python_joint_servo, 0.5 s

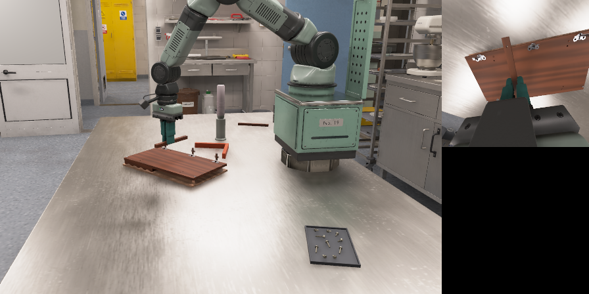R joints -17 54 -27 104 42 33 100, 482 -55 89, 0 0 -100, -68 73 0, 10. Camera 513 1210 443, -16 -94 -29, -99 16 0
arm.servo_j([-0.292, 0.940, -0.465, 1.808, 0.733, 0.571, 1.753])
arm.gripper.move(0.010)

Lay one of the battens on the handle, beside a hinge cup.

arm.servo_j([-0.488, 0.902, -0.400, 1.974, 0.811, 0.438, 1.857])
arm.gripper.move(0.000)
